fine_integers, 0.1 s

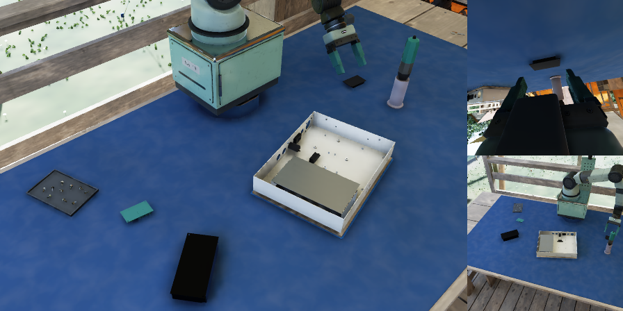R 179 363 51, 68 -12 -73, 17 99 0, 82. Camera 876 -760 830, -55 49 -68, 67 74 0
17941,36323,5140,1979,23778,-811,8157

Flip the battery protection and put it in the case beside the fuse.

18344,36398,3457,2110,23502,-857,8157
